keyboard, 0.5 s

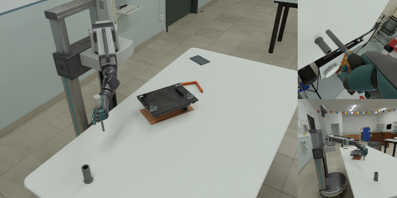R -321 853 1071, -80 19 -58, 60 41 -69, 0, tips 36 65 102, 19 32 74, 5 29 74, -8 26 68, -20 27 68. Base. Camera 1103, -3 57 82, 100 4 0

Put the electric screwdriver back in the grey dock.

> a8 r7 s17 thumb 0 -1 0 middle 1 0 0 ring -1 1 0 little -1 0 0
